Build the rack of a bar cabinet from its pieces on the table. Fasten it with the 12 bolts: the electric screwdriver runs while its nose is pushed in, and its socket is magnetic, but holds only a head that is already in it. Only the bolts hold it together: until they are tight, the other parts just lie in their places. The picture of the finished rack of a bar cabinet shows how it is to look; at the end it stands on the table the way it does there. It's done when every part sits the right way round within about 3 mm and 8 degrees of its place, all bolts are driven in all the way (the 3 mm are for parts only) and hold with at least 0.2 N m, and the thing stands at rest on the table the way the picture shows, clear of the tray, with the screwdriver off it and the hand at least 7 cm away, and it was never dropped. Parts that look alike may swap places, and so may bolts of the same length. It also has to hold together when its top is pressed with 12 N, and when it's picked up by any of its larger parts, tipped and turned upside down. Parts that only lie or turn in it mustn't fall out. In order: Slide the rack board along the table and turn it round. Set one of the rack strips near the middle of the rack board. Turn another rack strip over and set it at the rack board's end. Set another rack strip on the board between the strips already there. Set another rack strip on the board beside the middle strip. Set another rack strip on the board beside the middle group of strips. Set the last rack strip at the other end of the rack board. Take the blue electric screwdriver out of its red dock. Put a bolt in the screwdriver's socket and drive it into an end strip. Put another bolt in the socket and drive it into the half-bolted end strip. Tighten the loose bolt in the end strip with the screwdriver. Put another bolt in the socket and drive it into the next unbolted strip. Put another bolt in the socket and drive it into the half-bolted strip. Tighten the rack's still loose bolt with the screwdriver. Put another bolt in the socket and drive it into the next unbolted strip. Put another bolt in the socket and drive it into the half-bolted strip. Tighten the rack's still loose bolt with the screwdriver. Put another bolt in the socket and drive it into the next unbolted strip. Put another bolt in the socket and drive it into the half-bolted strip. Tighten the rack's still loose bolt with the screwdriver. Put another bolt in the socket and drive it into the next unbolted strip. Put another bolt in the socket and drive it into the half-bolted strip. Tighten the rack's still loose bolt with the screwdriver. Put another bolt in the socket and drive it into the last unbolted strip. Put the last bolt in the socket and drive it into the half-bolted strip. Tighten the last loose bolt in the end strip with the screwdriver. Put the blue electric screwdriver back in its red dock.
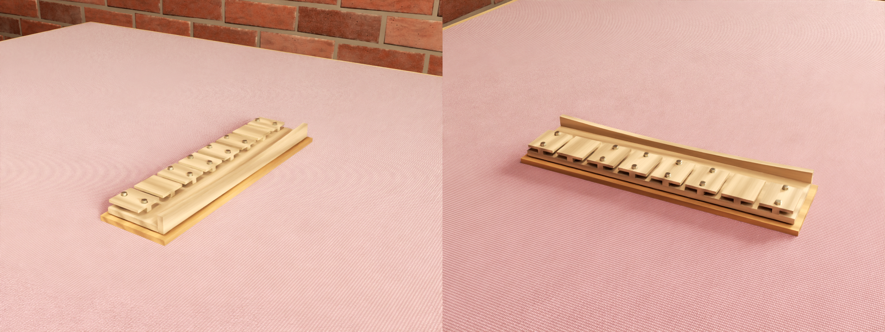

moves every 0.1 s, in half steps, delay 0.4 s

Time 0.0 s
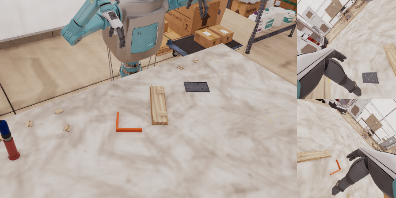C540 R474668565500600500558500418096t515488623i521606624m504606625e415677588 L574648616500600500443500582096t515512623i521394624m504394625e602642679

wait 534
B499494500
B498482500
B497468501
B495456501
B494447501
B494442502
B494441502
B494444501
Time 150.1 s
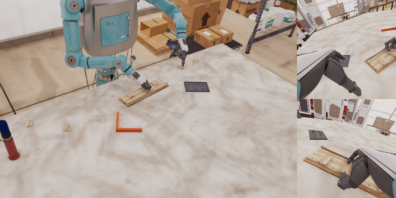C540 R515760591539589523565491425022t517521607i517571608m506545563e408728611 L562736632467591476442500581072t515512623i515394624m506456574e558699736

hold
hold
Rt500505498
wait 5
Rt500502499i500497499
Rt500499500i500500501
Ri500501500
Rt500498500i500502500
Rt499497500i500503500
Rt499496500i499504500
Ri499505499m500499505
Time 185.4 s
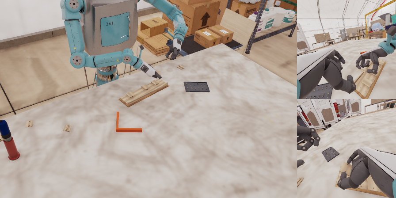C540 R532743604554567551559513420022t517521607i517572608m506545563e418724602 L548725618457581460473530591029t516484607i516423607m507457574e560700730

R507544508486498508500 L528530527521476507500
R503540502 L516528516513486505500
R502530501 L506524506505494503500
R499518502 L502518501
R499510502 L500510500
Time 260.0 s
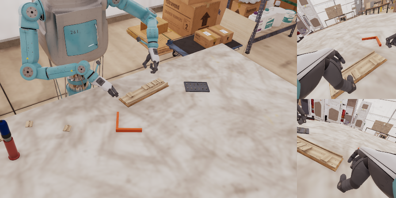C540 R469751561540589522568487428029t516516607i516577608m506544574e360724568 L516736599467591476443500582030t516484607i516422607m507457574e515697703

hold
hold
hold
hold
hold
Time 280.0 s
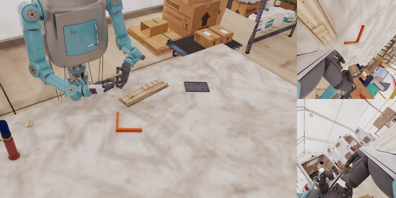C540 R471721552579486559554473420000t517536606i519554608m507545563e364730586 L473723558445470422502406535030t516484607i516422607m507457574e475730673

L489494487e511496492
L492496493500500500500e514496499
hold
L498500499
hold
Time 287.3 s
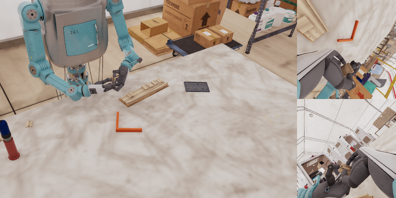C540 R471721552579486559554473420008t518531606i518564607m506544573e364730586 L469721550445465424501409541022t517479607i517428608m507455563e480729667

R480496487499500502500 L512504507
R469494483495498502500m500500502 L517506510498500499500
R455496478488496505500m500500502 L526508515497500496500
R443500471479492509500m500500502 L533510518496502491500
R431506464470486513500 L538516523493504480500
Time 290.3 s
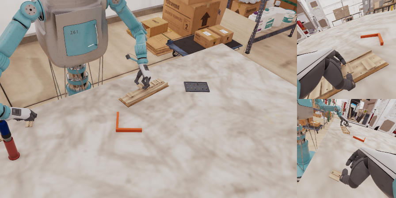C540 R369751503496591541599498516005t517532606i518562608m506543574e333693542 L506755583473591469434506575022t516479607i517428608m507455563e500718689

hold
hold
hold
Lt501496499
hold
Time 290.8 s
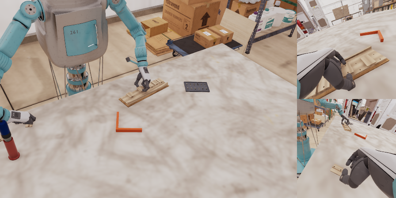C540 R367755502494591540599500517005t517532606i518562608m506543574e335693542 L506759583473591469434506575022t516479607i517428608m507455563e499718689

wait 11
Lt499496498
hold
hold
hold
hold
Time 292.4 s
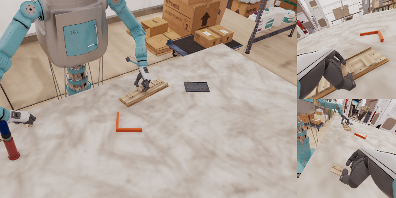C540 R367755502494591540599500516005t517532606i518562608m506543574e335694542 L506759583473591469434506575022t517479607i517429608m507455563e499718689

hold
hold
hold
hold
hold
hold
hold
hold
hold
hold
Lt500496499
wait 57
L500500500498500499500
L500502500496500500500
L499504502494500499500
L499508502494500499500
L499508502493500501500
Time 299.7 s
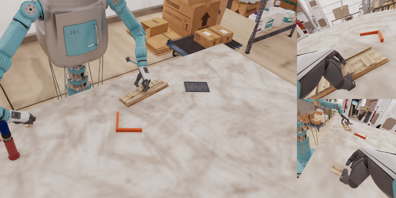C540 R367755502494591540599500516005t517532606i518562608m506543574e335694542 L506759583473591469434506575022t517479607i517428608m507455563e499718689

L502508501494500499500
L502506501
hold
L500504500
hold
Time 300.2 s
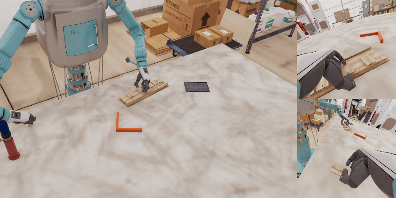C540 R367755502494591540599500516005t517532606i518562608m506543574e335694542 L506760583473590465434510575022t517479607i517428608m507455563e497719691

L500500500
hold
hold
hold
hold
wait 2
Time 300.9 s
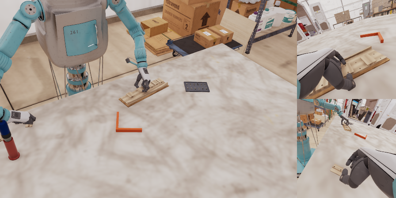C540 R367755502494591540599500516005t517532606i518562608m506543574e335694542 L506760583474589463434511575022t517479607i517428608m507455563e497719692

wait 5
Lt500498499i500503499
Lt500499500i500501500
Lt500501500i500499500
Lt500502500i500498500
Lt499503500i500497500
Lt499503500i499497500
Lt499504500i499495499m500501504
Lm500502507
Lt500501500m500502507
Lm500500506
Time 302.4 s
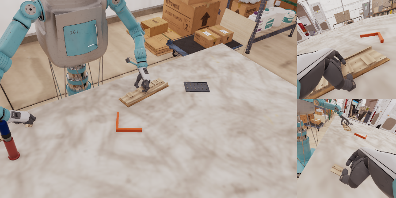C540 R367755502494591540599500516005t517532606i518562608m506543574e335694542 L506760583474589463434511575025t517481607i517427608m507455563e497719692

Lm500499505
hold
hold
hold
hold
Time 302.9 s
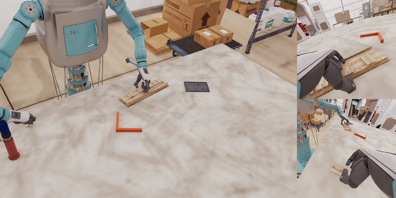C540 R367755502494591540599500516005t517532606i518562608m506543574e335694542 L506760583474589463434511575029t516484607i516422607m507457571e497719692

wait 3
L500496500
L502492501
L503488504
L504482509
L509476517
L512474520
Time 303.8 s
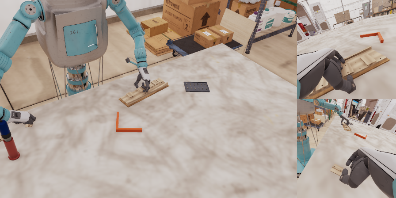C540 R367755502494591540599500516005t517532606i518562608m506543574e335694542 L506760583474589463434511575030t516484607i516422607m507456574e497719692

L512476523
L511480522
L508486518
L506490510
hold
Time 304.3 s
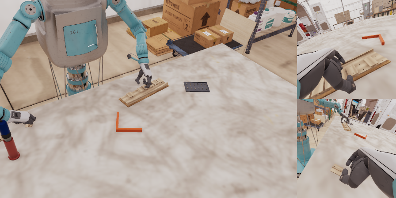C540 R367755502494591540599500516005t517532606i518562608m506543574e335694542 L508754586474589463434512575030t516484607i516422607m507456574e499716695

hold
hold
hold
hold
hold
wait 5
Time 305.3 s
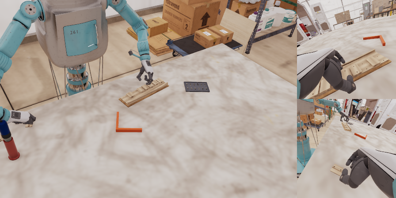C540 R367755502494591540599500516005t517532606i518562608m506543574e335694542 L510752590474589463434511575030t516484607i516422607m507456574e502713699

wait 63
R502504505
R500510512
R500518521
R502522526
R500526525
R500526521
R499522513
R499516506
R499512502
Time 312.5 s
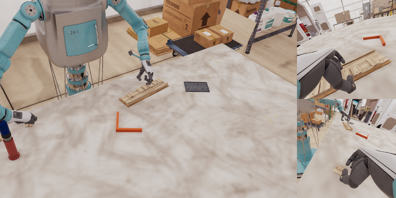C540 R367758506493591540599500517005t517532606i518562608m506543574e331696545 L510752590474589463434511575030t516484607i516422607m507456574e502713699

R502508501
hold
R500502500
hold
hold
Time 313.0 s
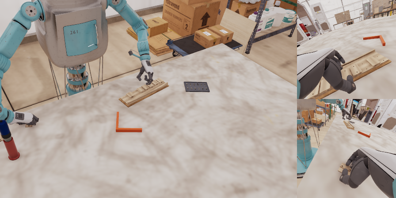C540 R367763509494591540599500516005t517532606i518562608m506543574e331698547 L510752590474589463434511575030t516484607i516422607m507456574e502713699

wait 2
Rt500501500i500498500
Rt500505500i500495500
hold
Ri500495500
Ri500495500
Ri500495500
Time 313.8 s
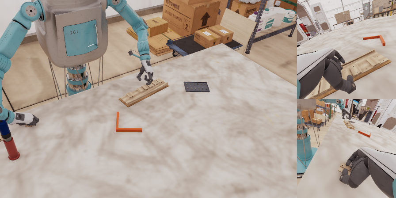C540 R367764509494591540599500516005t517533606i518561608m506543574e331698547 L510752590474589463434511575030t516484607i516422607m507456574e502713699

Rt500499500i500500499
Rt500499499i500498498
Rt501502498i501497497m500500497
Rt501502498
Ri501496499m500500497
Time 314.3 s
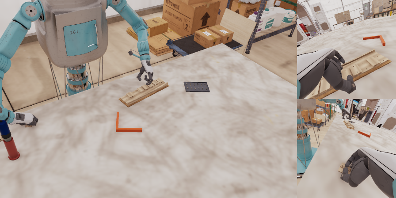C540 R367764509494591540599500516000t517537606i519555609m506543574e331698547 L510752590474589463434511575030t516484607i516422607m507456574e502713699

Rt500503499m500500497
Rt500504499m500500497
Rt500505498i500496498m500500497
Rm500500497
Rm500500497
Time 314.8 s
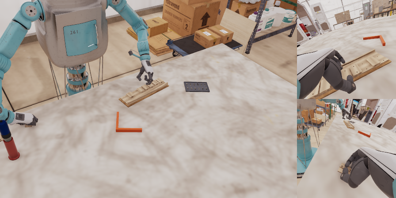C540 R367764509494591540599500516000t518536605i519554607m506544571e331698547 L510752590474589463434511575030t516484607i516422607m507456574e502713699

Ri501495498m500500497
Rm500500497
Rm500501498
Rm500501498
hold
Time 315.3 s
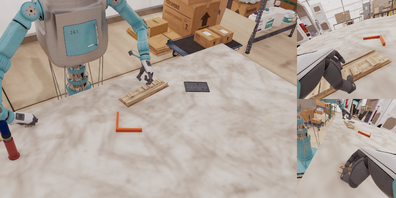C540 R367764509494591540599500516000t518536606i519554608m507544566e331698547 L510752590474589463434511575030t516484607i516422607m507456574e502713699

hold
hold
hold
hold
hold
hold
hold
hold
hold
hold
Ri501495497
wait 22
R500500500 L500500500499500502500
R500496500 L498496499499496506500
R500490500 L497492498499494511500
R503480499t501505498 L493486496497490521500
R506470501501502498500 L490480492497484530500
R520464504505504496500 L486476488495480538500
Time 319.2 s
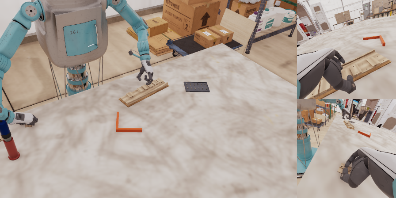C540 R367764509493591540599500516000t518536606i519554608m507545563e331698547 L510752590473589463434511574030t516484607i516422607m507456574e502713699

R537462511510506494500 L483472486495478543500
R558462519514510492500 L483472486495476545500
R573464525517512491500 L485472485496476548500
R580466528518514487500 L483472486496478548500
R585466529519516486500 L483472486496480548500
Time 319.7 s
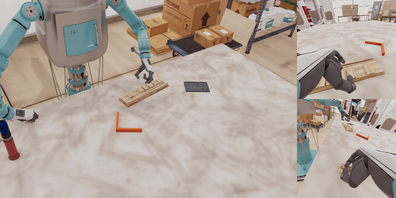C540 R370757510496591542599498515000t518536606i519554608m507545563e328697547 L507746587457579456424495565030t516484607i516422607m507456574e500714698

R586468531522518485500 L481474485496480548500
R587470532523520483500e509520512 L481476485496482548500
R587470532522522480500 L477480483499482547500
R585470533524522481500 L476482482499484547500
R586470534525524480500 L472484480498484549500
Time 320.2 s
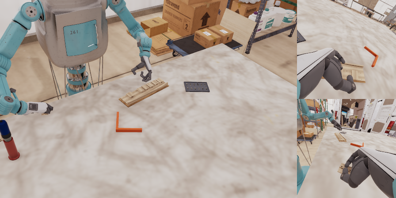C540 R391747518510583556599487501000t518536606i519554608m507545563e330700549 L501738583438553442421462549030t516484607i516422607m507456574e496719694

R585470536529526477500 L470486476500484550500
R586470534530526475500 L469486474500486550500
R588470535532526475500 L471486475500488550500
R589472533535528474500 L471486477500490550500
R589476533538528473500 L471486477500490550500
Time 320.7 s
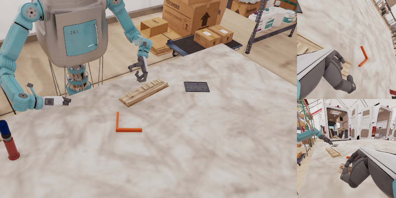C540 R415738527536565567593473477000t518536606i519554608m507545563e333707553 L495731577431522431439431539030t516484607i516422607m507456574e490723688

R587478532539526471500 L468486475501492551500
R586478531542526470500e553544557 L466486474501494551500
R584478535542524470500 L467488477501496544500
R582476538538520473500 L466490479499496534500
R577480538530516478500 L467494477499498522500
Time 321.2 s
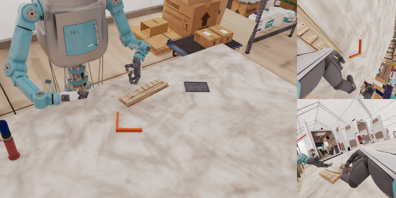C540 R440729536564530571577466446000t518536606i519554608m507545563e341719565 L487726571436490423473410534030t516484607i516422607m507456574e482728681

R570486539523512483500 L470498476500498512500e497502489
R560492536514506492500 L475498479502500505500e510498494
R549496532505502496500 L478498486e511498497
R533498523501502498500 L483498489500500500500
R522500514 L488500493
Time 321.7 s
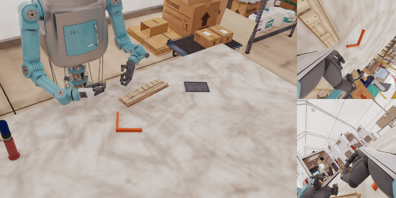C540 R462722546578491561557472423000t518536606i519554608m507545563e357729581 L478723564445471422502406534030t516484607i516422607m507456574e474731675

R510500508
hold
L500500500
hold
hold
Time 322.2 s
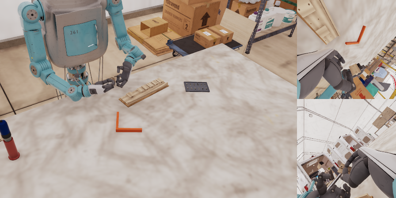C540 R472721552579485559554474420000t518536606i519554608m507545563e365731587 L474722561446470421503406533030t516484607i516422607m507456574e475731674

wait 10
L499500497
L499500493498500499500
L498498483496500500500e508498490
L496496475495500502500e519494486
L497496469494500499500
L493494467494500499500e509496475
L489494471496500500500
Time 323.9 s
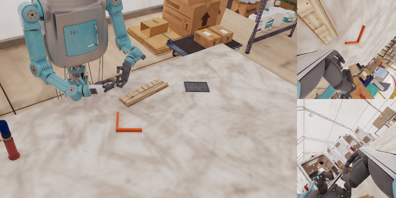C540 R472721552580486559554474420000t518536606i519554608m507545563e366731587 L474722560446470422503406534030t516484607i516422607m507456574e475731673

L488496480497500501500e506498485
L491496488
L492498493e514496499
L493498496
hold
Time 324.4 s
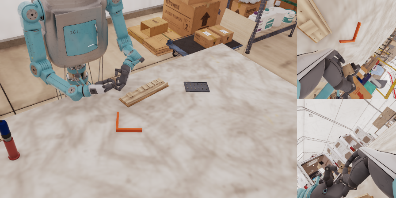C540 R472721552580486559554474420000t518536606i519554608m507545563e366730587 L471721552445466423503408539030t516484607i516422607m507456574e478730668

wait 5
Lt501495499i501505500
hold
Lt501495500
Lt500497500i499500500
Li499499500
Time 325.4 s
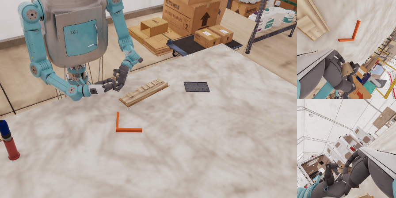C540 R472721552580486559554474420000t518536606i519554608m507545563e366730587 L470720551446466423503408539030t516484607i516422607m507456574e480729667

Lt500502500i500501500
Lt500501500i501503500m500500499
Lt500499499i501505499m500500497
Lt500497499i501505499
Lt500496499i500506499m500500497
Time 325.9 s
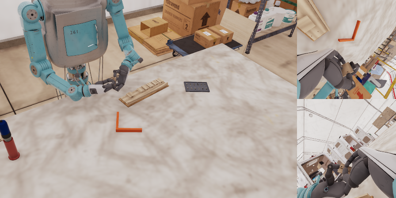C540 R472721552580486559554474420000t518536606i519554608m507545563e366730587 L470720551446466423503408539022t517478606i516425607m507456574e480729667

L500500500m500500497
Lm500500497
Lt500496499m500500497
Lm500500497
Lm500500497
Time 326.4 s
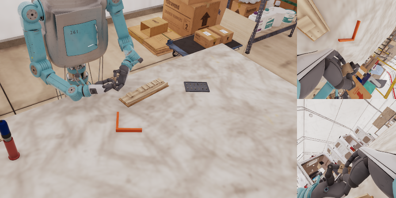C540 R472721552580486559554474420000t518536606i519553608m507545563e366730587 L470721551446466423503408539022t517478606i517427607m507456570e480729667

Li501506498m500500497
Lm500500497
Lm500499498
hold
Lm500499499
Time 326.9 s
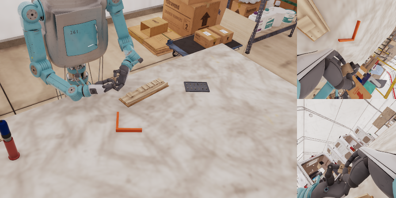C540 R472721552580486559554474420000t518536606i519553608m507545563e366730587 L470721551446466423503408539021t517478606i517427608m507456566e480729667

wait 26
Rt500504499i501496498
Rt500501499i500498499 Lt500496500
Rt500499500i500501500
Rt500498500
Rt500498500i500503500
Rt500497500i500503500
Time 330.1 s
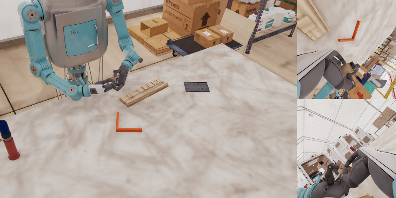C540 R472721552580486559554474420000t518536606i519553608m507545563e366730587 L470721551446466423503408539022t517478606i517427608m507455563e480729667

Rt500495500i499506500m500500501
Rt500497500i499506500m500499505
Rt500499500m500498507
Rm500499507
Rm500500506 Lt500495498
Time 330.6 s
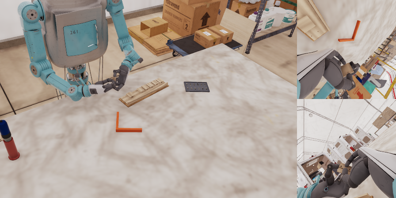C540 R472721552580486559554474420001t518534606i519556608m507545563e366730587 L470720551446466423503408539022t517479607i517428608m507455563e480729667

Rm500501504
Rm500500503
hold
hold
R497500498
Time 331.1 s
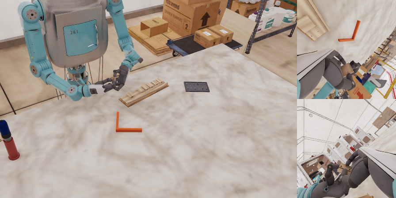C540 R472721552580486559554474420006t518532606i518562608m507543571e366730587 L470720551446466423503408539022t517479607i517428608m507455563e480729667

R492498493
R483496490499500502500 L503500502
R474494485496498503500 L507502504
R459494479487496507500 L512504507
R445496472478496511500e441488458 L517506510
R430500466467494518500 L523508513499502497500
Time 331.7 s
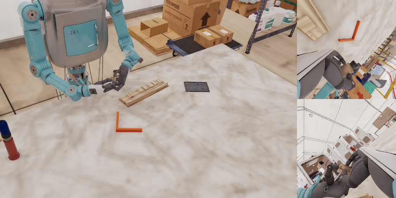C540 R471721551580486559554474420006t518532606i518562608m507543574e365730587 L470720551446466423503408539022t517479607i517428608m507455563e480729667

R421506461459492525500 L526510515497502494500
R418510459455492532500 L529514518493502487500
R414512461456494538500 L528520520489504478500
R415514464459500541500 L528522520484506466500
R416516462464504544500 L528520520481506455500
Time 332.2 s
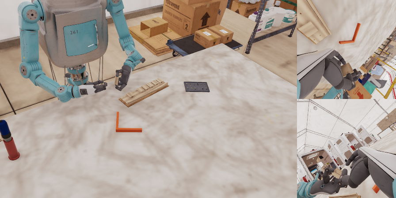C540 R459721545578502562559467427006t518532606i518562608m507543574e352728578 L474722553445466424503408539022t517479607i517428608m507455563e482729669

R416516462470512545500 L525520521480506450500
R415516464475518545500 L523520520482506446500
R414516466478526543500 L523518520483506445500
R413516463482534540500 L522516519484506443500
R415516464485540535500 L520516518486506442500
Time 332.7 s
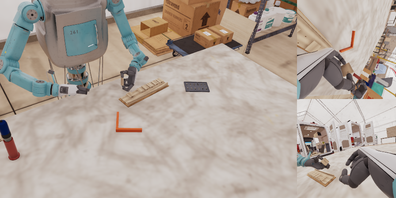C540 R436726535567551554573465442006t518532606i518562608m507543574e329714564 L481727558434473430482415549022t517479607i517428608m507455563e486727674

R416514465487544532500 L519516520490506444500
R416516465490548526500e464496549 L520516518493506443500
R414518461490554522500 L521514516495508443500
R413522459493558517500 L520514518500508443500
R413522459496560511500 L520512518504508443500
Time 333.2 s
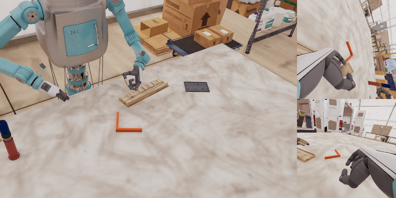C540 R412731524551582526567481428006t518532606i518562608m507543574e307691561 L486733564423500436448442563022t517479607i517428608m507455563e490725680

R412524460498560508500 L518512517509508443500
R410528464500562504500 L515514515513508443500
R408528465503564502500 L512516516518508446500
R408526465507564499500 L512516516520508447500
R410524464509566496500e535544531 L512516516524508449500
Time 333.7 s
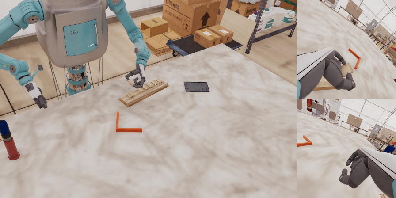C540 R390736512541591497529484406006t518532606i518562608m507543574e301697577 L492738569429539441431477568022t517479607i517428608m507455563e495721685

R410524464509570491500 L512518516526508453500
R412526465509574491500 L509524512523506462500
R416528465511574492500e553544491 L507528508517504473500
R424530467509570491500 L503534506510502483500
R434534470508562490500 L501538503505502491500
